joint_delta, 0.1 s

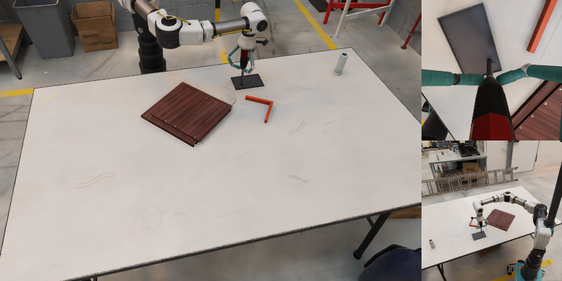R joints 87 38 -84 79 -97 94 -37, 604 -175 845, -4 -5 -100, -22 -97 6, 18, tips 0 -18 167, 13 6 167, -13 5 167. Torso joints 293. Base. Camera 903 -1390 1783, -23 61 -76, 93 36 1

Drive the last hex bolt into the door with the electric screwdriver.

R502513496525497497382485t500516490i490488491m506491495 B500500500
